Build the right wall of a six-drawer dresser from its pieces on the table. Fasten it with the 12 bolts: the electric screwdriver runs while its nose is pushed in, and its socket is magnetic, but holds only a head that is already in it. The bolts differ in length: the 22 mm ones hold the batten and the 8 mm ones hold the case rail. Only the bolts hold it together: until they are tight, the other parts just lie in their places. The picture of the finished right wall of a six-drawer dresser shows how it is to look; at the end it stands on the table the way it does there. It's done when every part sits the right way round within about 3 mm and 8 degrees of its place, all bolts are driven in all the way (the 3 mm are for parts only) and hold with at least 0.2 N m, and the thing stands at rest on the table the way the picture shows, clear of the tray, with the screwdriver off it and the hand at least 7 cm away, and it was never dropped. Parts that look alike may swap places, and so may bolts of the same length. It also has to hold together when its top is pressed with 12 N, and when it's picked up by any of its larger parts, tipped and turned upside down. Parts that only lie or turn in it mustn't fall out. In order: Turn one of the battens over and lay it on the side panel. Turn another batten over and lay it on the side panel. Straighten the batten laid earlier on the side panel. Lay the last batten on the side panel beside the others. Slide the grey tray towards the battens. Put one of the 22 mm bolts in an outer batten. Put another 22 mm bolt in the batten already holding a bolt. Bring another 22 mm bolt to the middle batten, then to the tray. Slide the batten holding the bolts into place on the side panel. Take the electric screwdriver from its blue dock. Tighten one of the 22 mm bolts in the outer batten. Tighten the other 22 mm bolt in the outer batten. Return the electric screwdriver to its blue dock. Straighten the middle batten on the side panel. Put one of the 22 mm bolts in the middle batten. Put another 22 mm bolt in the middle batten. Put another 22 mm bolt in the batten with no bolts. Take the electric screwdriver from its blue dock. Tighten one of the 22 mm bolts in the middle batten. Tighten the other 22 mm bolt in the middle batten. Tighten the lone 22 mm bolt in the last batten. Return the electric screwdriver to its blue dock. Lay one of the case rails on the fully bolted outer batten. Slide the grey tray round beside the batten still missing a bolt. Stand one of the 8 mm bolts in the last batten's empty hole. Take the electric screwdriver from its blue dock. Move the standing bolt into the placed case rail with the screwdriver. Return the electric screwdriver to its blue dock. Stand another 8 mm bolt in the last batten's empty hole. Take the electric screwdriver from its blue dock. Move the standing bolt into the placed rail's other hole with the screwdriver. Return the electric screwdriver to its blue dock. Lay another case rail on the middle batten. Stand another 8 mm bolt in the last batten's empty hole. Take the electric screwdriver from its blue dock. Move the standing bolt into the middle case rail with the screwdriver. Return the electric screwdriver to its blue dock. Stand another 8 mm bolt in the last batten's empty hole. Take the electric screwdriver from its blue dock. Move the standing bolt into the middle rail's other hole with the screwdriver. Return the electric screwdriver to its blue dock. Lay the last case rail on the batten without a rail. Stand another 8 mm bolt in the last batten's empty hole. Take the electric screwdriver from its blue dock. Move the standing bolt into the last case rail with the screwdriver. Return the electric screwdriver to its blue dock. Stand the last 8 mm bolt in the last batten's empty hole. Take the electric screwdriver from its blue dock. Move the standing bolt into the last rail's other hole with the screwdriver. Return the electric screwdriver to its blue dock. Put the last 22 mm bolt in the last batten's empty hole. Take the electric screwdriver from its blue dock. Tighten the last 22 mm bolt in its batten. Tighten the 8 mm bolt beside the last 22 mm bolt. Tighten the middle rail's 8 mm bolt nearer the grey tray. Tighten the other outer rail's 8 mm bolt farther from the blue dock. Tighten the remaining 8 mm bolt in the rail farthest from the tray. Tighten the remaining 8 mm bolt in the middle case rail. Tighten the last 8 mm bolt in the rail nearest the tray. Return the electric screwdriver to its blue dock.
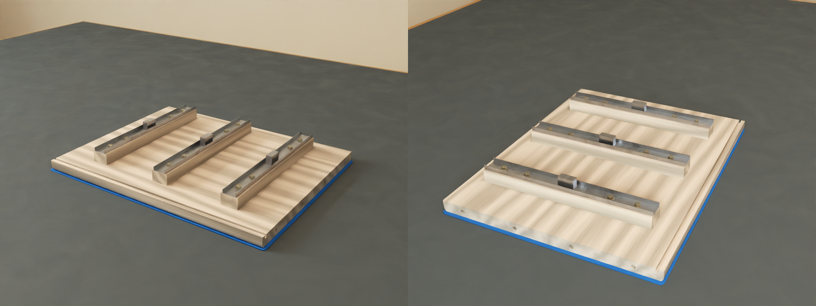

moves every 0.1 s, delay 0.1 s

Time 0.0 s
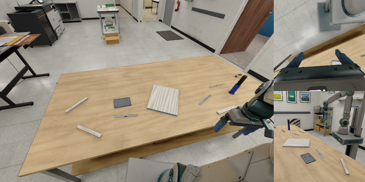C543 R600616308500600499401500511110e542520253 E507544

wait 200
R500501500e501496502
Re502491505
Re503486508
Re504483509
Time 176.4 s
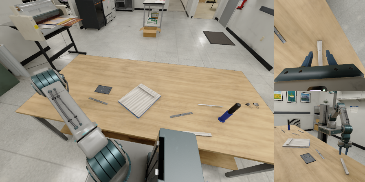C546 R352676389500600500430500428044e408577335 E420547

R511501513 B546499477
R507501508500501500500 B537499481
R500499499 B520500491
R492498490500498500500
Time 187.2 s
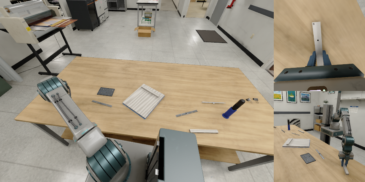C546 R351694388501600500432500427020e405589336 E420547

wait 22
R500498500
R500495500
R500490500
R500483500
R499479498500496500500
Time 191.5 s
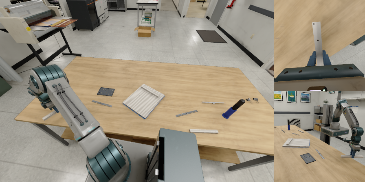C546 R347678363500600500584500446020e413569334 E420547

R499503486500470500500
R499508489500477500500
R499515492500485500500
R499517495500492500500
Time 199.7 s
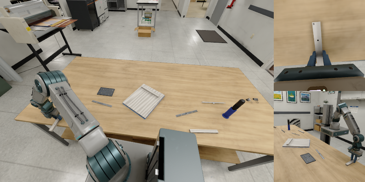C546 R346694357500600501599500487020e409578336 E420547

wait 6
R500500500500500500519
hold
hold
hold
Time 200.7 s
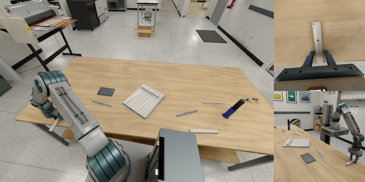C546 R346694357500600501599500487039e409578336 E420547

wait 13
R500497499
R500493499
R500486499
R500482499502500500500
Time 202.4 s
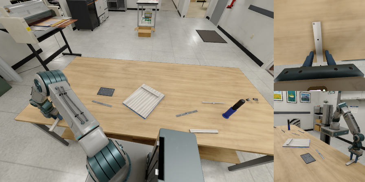C546 R346692356500600501599500487039e410577335 E420547

R500480496507499499500
R499482491513499498500
R497488484522500497500
R497495479529501496500
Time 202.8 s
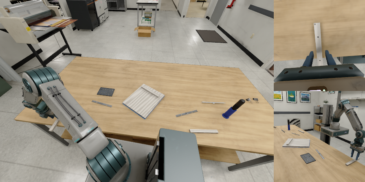C546 R346685354502599513599500488039e408570329 E420547

R496499474534500495500e457493417
R496501473536500495500
R496501473537500495500
R496501474538500495500
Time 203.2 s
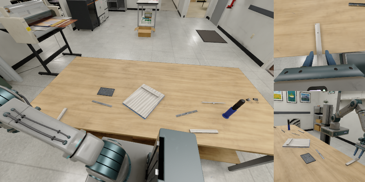C546 R344685343508579561599500487039e389569290 E420547

R496500474539500495500
R496501474539500495500
R496501474538500495500
R497503475536500495500
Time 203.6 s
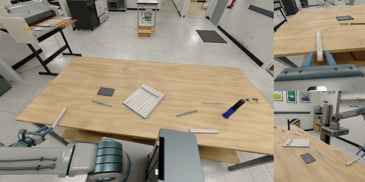C546 R343685333512537592599500487039e380590261 E420547

R498506480531500496500
R499510487525500497500
R500514497517500498500
R501517504509500498500
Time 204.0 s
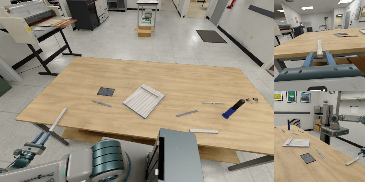C546 R342689327513502599599501487039e379613250 E420547

R502515507
R502511506
R501506503
R500503501
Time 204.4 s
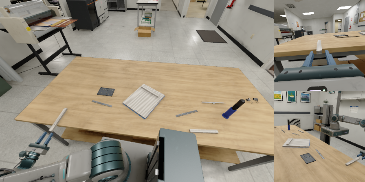C546 R343694330513499599599500487039e379620252 E420547

hold
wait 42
R500500502
R501500504
R501500509
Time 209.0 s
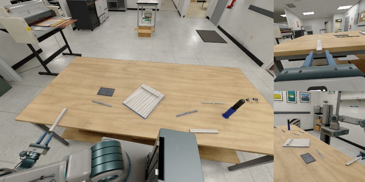C546 R342694330513499599599500487039e379620252 E420547

R502499512
R502499517
R503500519
R503500520
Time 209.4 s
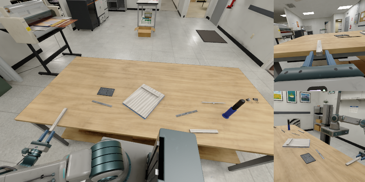C546 R343694334513499599599500487039e378620254 E420547

R503499517
R502499514
R502500510
hold
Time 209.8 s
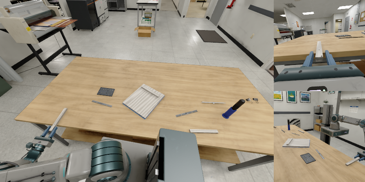C546 R344693341513499599599500487039e378620257 E420547

R500500501
hold
hold
hold
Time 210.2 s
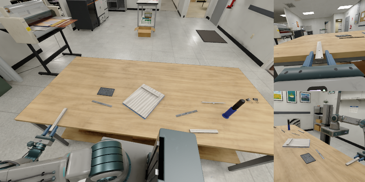C546 R344694343513499599599500487039e378620258 E420547

hold
hold
hold
hold
R500500500501500500460
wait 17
R500499500
R500497500
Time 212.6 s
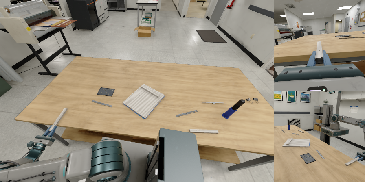C546 R344694343513498599599500487021e378621258 E420547

R500494500500500502500
R500491500501500508500
R500491500502500516500e500491498
R500493500504500527500
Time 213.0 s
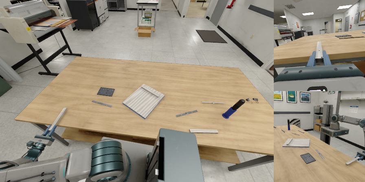C546 R344692343513499599599504487021e378619257 E420547

R500496500505500536500
R500497500506500544500
R501500500506500547500
R500500500507500549500
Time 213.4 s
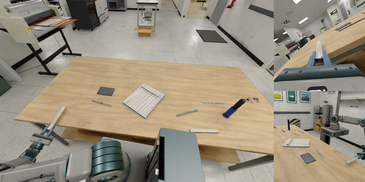C546 R344688343513499599586550489021e378616255 E420547

R500500500507500550500
R500500500507500550500
R500500500506500549500
R500499499506500549500
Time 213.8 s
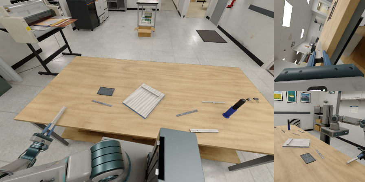C546 R344688343514499599526597498021e379620249 E420547

R500500500506500550500
R500500500507500550500
R500500500507500550500e504509491
R500500500507500549500
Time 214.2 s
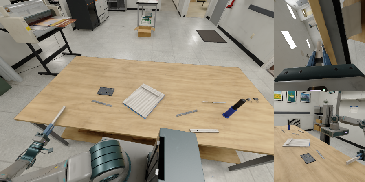C546 R344688343514500599466594505021e381623245 E420547

R500500501506500549500
R500501500506500549500
R500500500506500547500
R500502500506500541500
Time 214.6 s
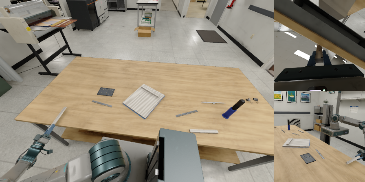C546 R344689343514501599414549512021e383628241 E420547

R500504500504500532500
R500505500503500521500
R501505500502500512500
R500505500
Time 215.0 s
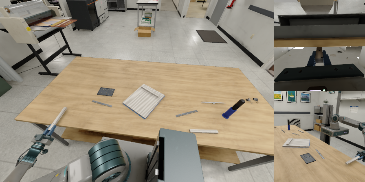C546 R344691343514501599401502514021e385634238 E420547

R500504499
hold
R500501500
hold
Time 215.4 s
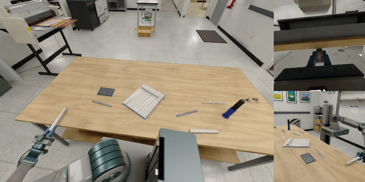C546 R344692343514501599401500514021e385635238 E420547

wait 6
R500500500
R500501500
R500502500
R500502500
hold
R500501500
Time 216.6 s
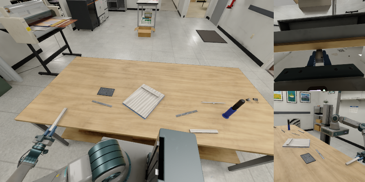C546 R344693343514501599401500514021e385636239 E420547

hold
R501501500
R501501500
R500502499
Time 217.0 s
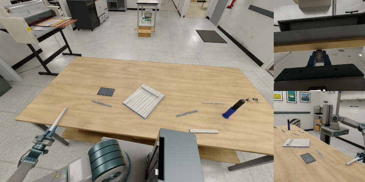C546 R344693343514501599401500514021e385636239 E420547

R500502500
R500502500
R500500500
hold
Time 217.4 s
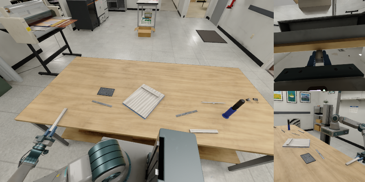C546 R344694342514500599401500514021e385637239 E420547

hold
hold
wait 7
R500500500500500500521
hold
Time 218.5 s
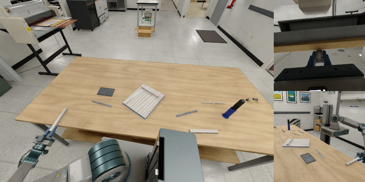C546 R344694342514500599401500514026e385636239 E420547

hold
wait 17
R500500496
R499500491
R498499483
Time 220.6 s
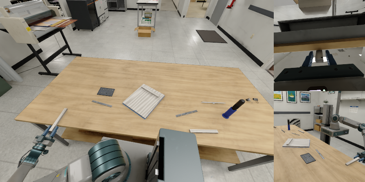C546 R344694341514500599401500514042e386636238 E420547

R497497479
R497492477499500501500
R497486480498500501500
R499481488495500501500
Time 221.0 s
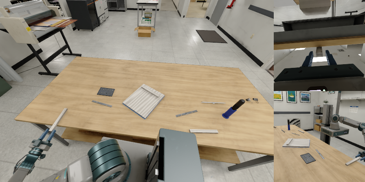C546 R343692334513501599401500513042e387634234 E420547

R500480498490500501500
R501482509482501502500
R502487516475500503500
R503492521469500504500
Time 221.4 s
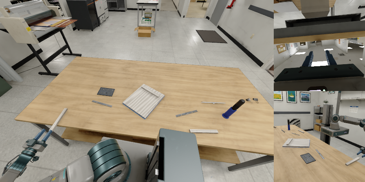C546 R343684333514519597401500514042e385612233 E420547

R503496522465500505500
R503498522464501505500
R504499522464501505500
R504498522464500505500
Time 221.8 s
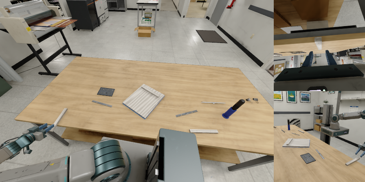C546 R344683342511562577401501514042e383582257 E420547

R503497522463500505500
R503497523463500505500e529461603
R503497523464500505500e531480594
R502499520467500505500
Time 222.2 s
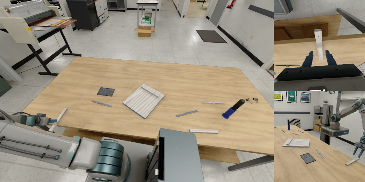C546 R345682351506593537401501513042e393565296 E420547

R502499517471500504500
R501499512478500503500
R501500507485500502500
hold
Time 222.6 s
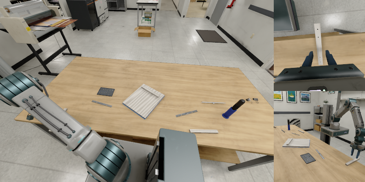C546 R345681357501600503401501513042e402567318 E420547

R500502501497500500500
R500501499
hold
hold
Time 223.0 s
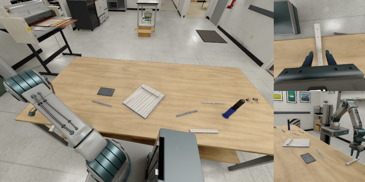C546 R346682358501600498401501513042e403568320 E420547

hold
hold
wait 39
R500503500
R500506499
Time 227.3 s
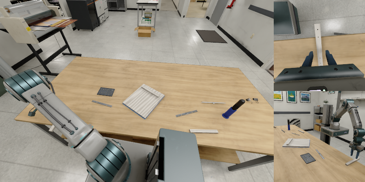C546 R346682358501600498401501513042e403568320 E420547

R500511499
R500515499501501500500
R500518499
R500519498
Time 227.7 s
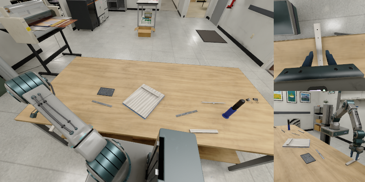C546 R346688357501600499401501514042e401571320 E420547

R500517499
R500514500
R500510500
R500507500
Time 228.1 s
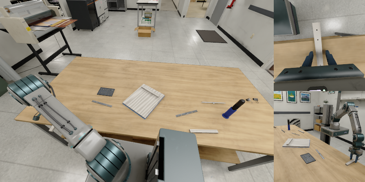C546 R346693357501600499401501514042e400574321 E420547

R500504500
hold
hold
hold
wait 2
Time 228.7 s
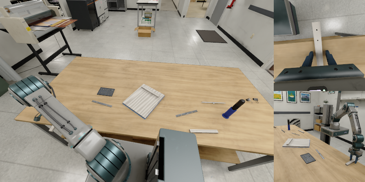C546 R346695357501600499401501514042e399575321 E420547

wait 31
R500500500500500500460
R500500500500500500460
R500500500500500500460
hold
hold
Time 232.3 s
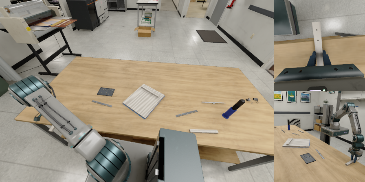C546 R346695357501600499401501514020e399575321 E420547

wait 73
R500499500
R500497500
R500493500
R500487500
R501481501
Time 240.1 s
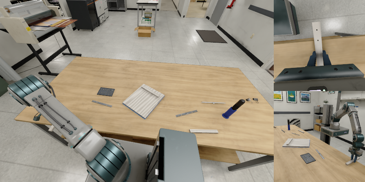C546 R346693357501600499401501514020e399575321 E420547

R509479503500499500500
R519482507500497500500
R532487510500494500500
R542492512500493499500
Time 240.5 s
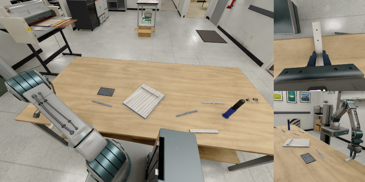C546 R351686359500600500401500511020e403568321 E420547

R549495514500492499500
R552496516500491500500
R555497517500490500500
R556498516500490500500
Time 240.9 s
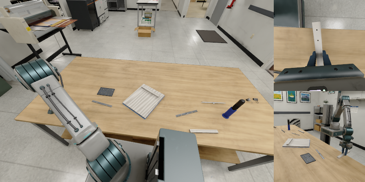C546 R373683366501600500400500497020e416558327 E420547

R556499516500490500500e535487518
R555499517500491500500
R556498518500491499500
R555498517499491499500
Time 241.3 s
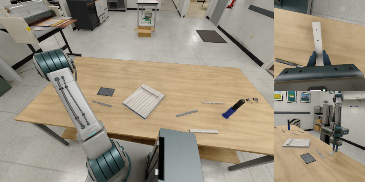C546 R396683372501600500401500484020e430553333 E420547

R555498516500491500500
R554498517500491500500
R554497516500490500500
R553498516500490499500
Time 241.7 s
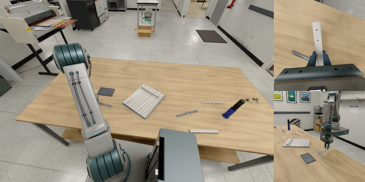C546 R418682379500600500404500470020e445550339 E420547

R555498517500490499500
R555497516500491500500
R556497516500491500500e544499508
R555498516500491500500
